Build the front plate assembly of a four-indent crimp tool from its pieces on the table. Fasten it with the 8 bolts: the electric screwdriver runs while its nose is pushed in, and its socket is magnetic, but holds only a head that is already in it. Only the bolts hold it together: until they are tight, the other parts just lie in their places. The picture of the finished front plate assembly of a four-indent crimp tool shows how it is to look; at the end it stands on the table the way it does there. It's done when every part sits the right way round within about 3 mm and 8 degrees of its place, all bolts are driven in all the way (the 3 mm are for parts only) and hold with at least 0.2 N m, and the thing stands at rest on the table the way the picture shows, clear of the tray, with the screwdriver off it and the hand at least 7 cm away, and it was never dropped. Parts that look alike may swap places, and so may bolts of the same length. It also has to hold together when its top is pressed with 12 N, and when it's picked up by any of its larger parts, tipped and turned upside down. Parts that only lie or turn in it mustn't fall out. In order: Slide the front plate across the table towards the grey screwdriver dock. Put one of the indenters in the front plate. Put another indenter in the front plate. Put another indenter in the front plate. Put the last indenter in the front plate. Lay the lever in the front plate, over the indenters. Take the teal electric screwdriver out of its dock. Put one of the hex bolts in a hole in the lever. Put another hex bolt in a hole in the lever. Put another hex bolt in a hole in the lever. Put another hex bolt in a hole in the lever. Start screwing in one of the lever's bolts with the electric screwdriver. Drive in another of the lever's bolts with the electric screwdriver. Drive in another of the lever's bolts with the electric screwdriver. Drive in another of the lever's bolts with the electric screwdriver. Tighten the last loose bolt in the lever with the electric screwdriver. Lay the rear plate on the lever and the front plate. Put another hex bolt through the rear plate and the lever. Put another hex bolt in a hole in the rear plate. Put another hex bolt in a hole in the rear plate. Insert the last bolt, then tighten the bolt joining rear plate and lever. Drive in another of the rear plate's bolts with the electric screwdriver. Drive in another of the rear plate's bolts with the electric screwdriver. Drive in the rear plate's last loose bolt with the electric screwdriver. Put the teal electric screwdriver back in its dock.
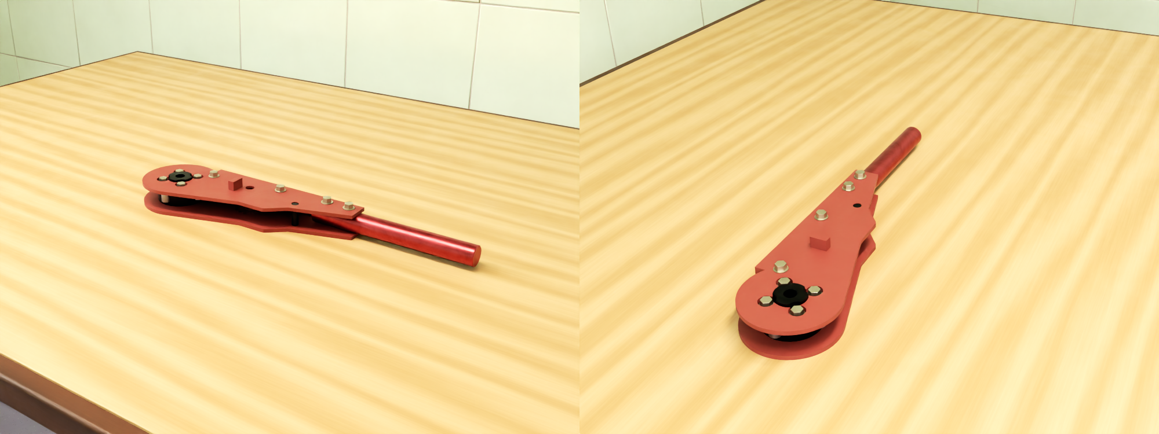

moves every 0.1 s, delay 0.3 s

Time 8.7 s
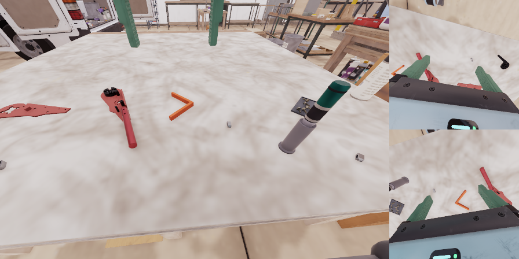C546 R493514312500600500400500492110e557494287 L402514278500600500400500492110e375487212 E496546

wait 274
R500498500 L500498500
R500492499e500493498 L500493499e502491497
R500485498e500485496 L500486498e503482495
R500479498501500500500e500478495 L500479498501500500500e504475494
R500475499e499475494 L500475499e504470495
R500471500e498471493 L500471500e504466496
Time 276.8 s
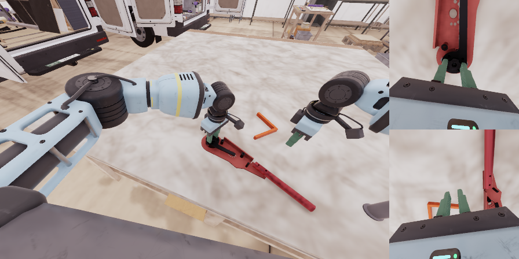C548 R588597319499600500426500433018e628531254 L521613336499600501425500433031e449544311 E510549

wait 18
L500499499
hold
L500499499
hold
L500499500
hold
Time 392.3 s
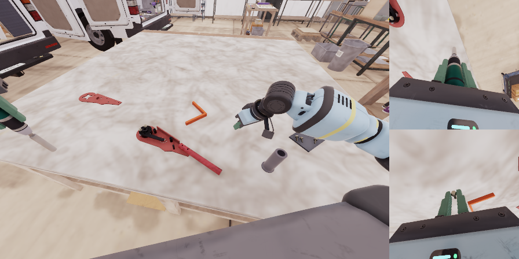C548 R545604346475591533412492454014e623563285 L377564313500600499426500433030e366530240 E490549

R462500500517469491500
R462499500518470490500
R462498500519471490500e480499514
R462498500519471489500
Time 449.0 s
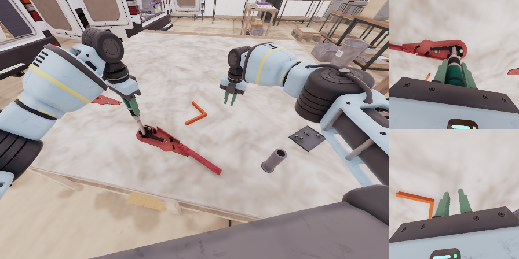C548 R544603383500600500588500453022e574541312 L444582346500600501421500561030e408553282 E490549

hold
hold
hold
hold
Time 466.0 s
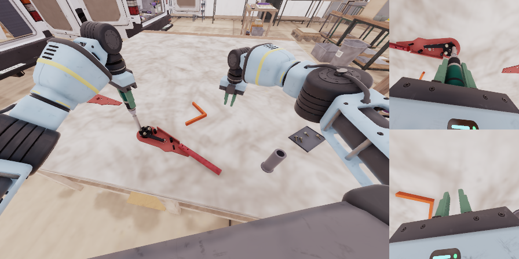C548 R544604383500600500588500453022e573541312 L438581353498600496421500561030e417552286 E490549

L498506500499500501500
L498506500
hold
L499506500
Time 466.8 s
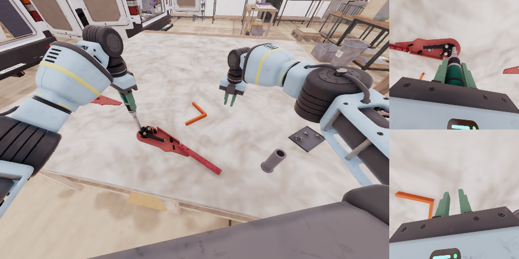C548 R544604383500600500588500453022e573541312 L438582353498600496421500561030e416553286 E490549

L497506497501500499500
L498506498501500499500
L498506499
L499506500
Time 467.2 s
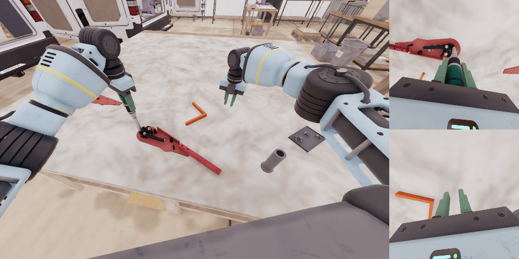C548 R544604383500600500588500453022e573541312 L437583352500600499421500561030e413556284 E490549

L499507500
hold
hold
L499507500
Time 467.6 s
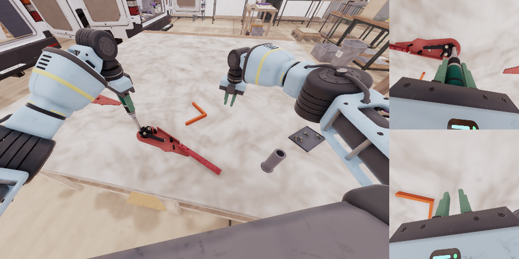C548 R544604383500600500588500453022e573541312 L437583351501600500421501561030e412556284 E490549

hold
hold
L499507500
hold
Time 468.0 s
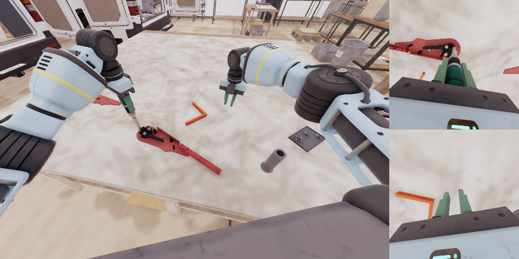C548 R544604383500600500588500453022e573541312 L437584351501600500421500561030e412557283 E490549

hold
L499507500
hold
hold
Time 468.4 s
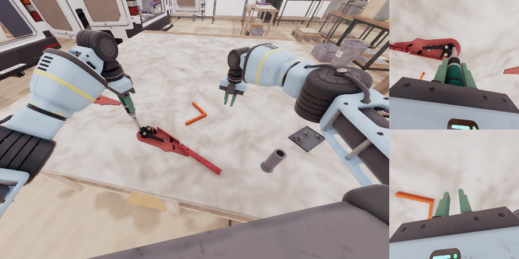C548 R544604383500600500588500453022e573541312 L437584351501600500421500561030e412557283 E490549

hold
L499507500
hold
hold
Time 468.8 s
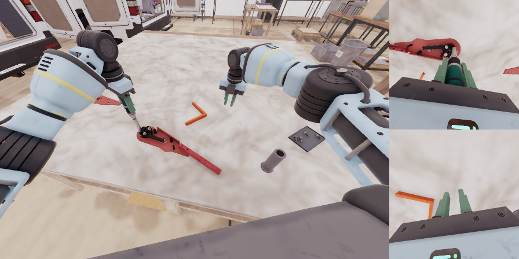C548 R544604383500600500588500453022e573541312 L437584351501600500421500561030e412557283 E490549

hold
hold
hold
hold
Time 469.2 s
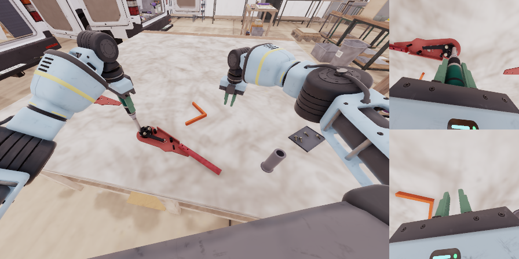C548 R544604383500600500588500453022e573541312 L437585351501600500420500560030e412557283 E490549

Le507512501
hold
hold
hold
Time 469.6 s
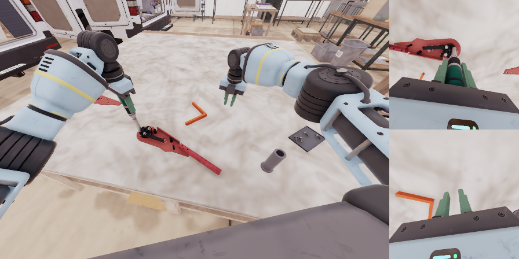C548 R544603383500600500588500453022e573541312 L437584351501600500421500561030e413558284 E490549

hold
hold
hold
hold
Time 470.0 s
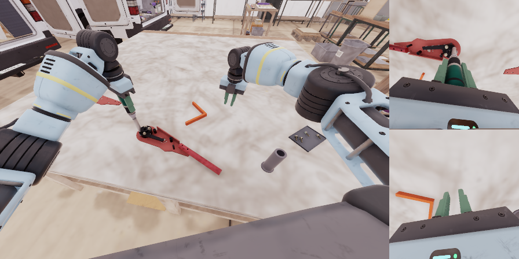C548 R544603383500600500588500453022e573540312 L437584351501600500421500561030e414559284 E490549

hold
hold
hold
hold
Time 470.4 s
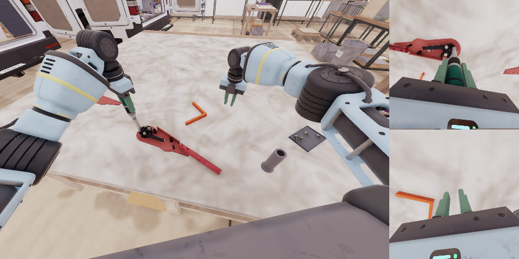C548 R544603383500600500588500453022e573541312 L437584351501600500421500561030e414559284 E490549

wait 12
L499500500
L499493500e497490501
L500488500
L503482501499500500500e500482503
L513484503499500499500e507479505
L521493507498500497500e513482506
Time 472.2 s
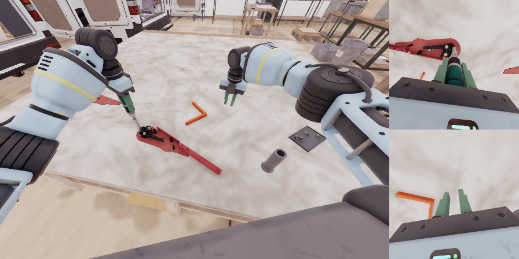C548 R544603383500600500588500453022e574541311 L437583351501600500421501561030e413557283 E490549

L520500507498500496500
L513506505e508495503
L506502502500500499500
hold
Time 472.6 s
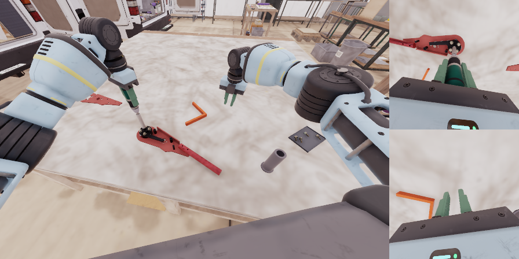C548 R544603382500600500588500453022e573541311 L444578353504600497421505561030e418549286 E490549

L500500500
hold
hold
hold
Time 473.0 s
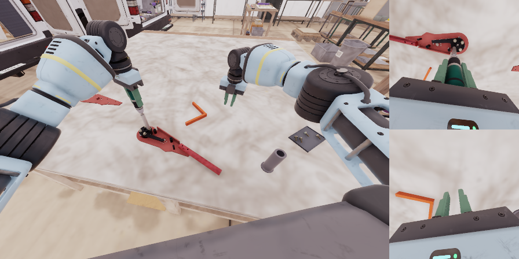C548 R544604383500600500588500453022e573541312 L445580354505600497421506561030e418549286 E490549

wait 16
L501501500
L502503499
L502505499
L501507500
L500507500
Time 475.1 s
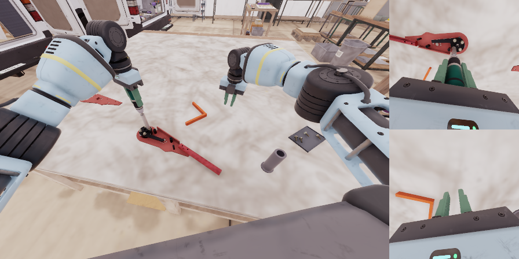C548 R544604383500600500588500453022e573541312 L446580354505600497421506561030e418549286 E490549

L499506500
L499506500
hold
L499506500
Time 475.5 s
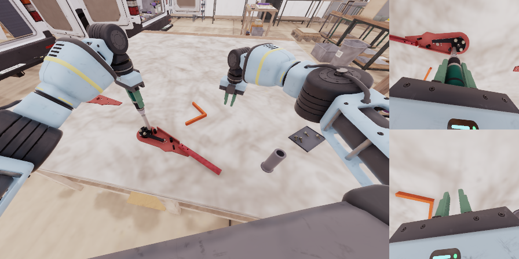C548 R544603383500600500588500453022e573541312 L446581354505600497421506561030e418550287 E490549

L499504500
L500505499500500501500
L502505498501500502500
L503506498501500503500
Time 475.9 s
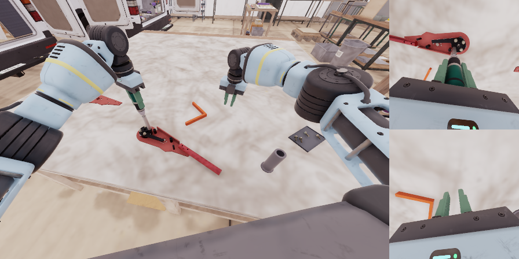C548 R544604383500600500588500453022e573541312 L446582354506600497421506561030e418551286 E490549

L504506498500500503500
L503506498500500503500
L503506498501500502500
L502506498
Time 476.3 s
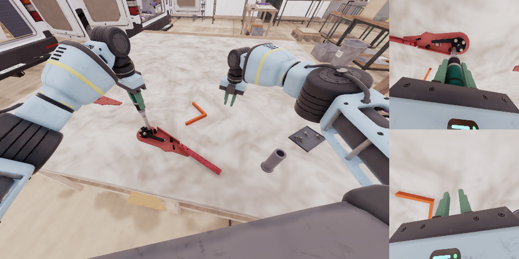C548 R544603383500600500588500453022e573541312 L447583353503600499421503561030e418552286 E490549

L501506499
L501507500499500500500
hold
hold
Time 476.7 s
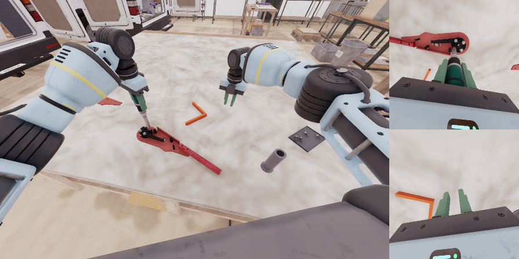C548 R544603383500600500588500453022e573541312 L448583353500600500421499561030e418552286 E490549

L500506499
L500507499
hold
L500507500
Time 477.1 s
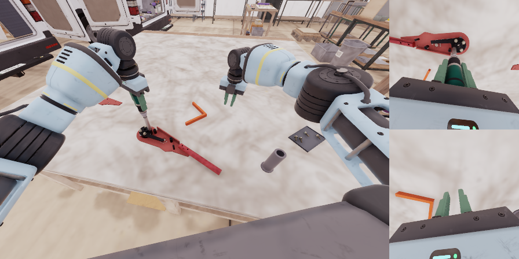C548 R544603383500600500588500453022e573541312 L448583353499600500421499561030e418553286 E490549

hold
hold
hold
L500507499
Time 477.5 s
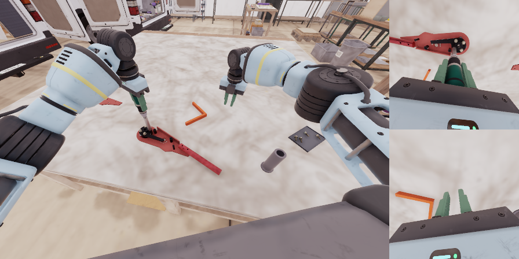C548 R544603383500600500588500453022e573541312 L448584353499600500421499561030e418553286 E490549

hold
L500507500
L500507500
hold
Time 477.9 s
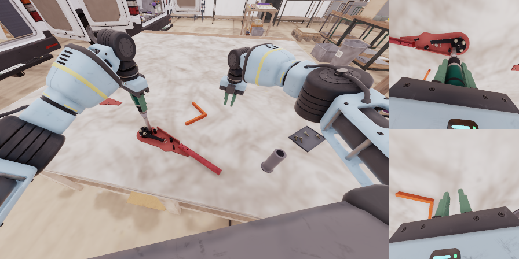C548 R544603383500600500588500453022e573541312 L448584353499600500421499561030e418553286 E490549

hold
hold
hold
hold
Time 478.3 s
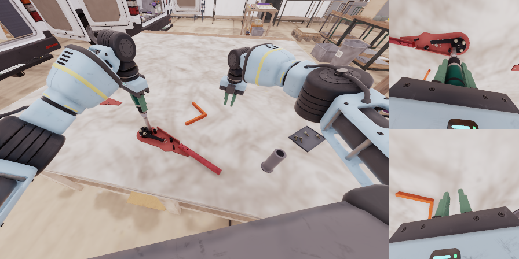C548 R544603383500600500588500453022e573541312 L448584353499600500421499561030e418553286 E490549

hold
Le517525501
hold
hold
